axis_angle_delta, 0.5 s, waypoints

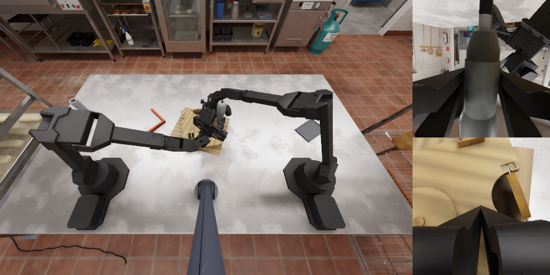R 401 29 809, 4 58 -82, 100 -7 0, 0. L 288 -64 938, 81 -56 -17, 57 82 1, 29. Head 0 60. Camera -93 0 1412, 50 0 -87, 0 -100 0

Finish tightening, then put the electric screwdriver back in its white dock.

right position: 0.0 0.0 0.0; rotation: -0.73 0.32 0.60 0.1
left position: 0.1 0.1 -0.3; rotation: -0.42 0.71 0.57 0.8; gripper: 1.9
